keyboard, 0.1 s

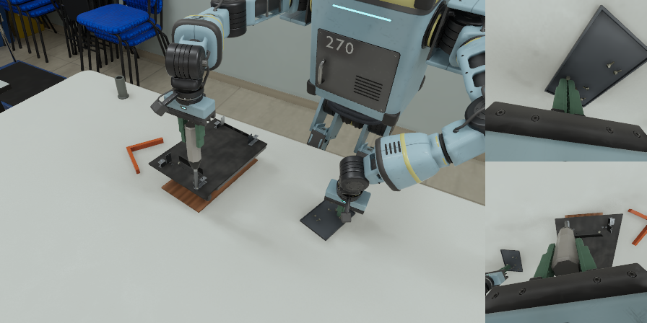R -109 549 690, 0 100 0, -88 0 48, 33. L 316 805 677, 11 97 21, -88 0 48, 2. Base. Camera 826, 2 67 74, 100 -3 0

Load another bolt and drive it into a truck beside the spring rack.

R> x32 L> r9 x1
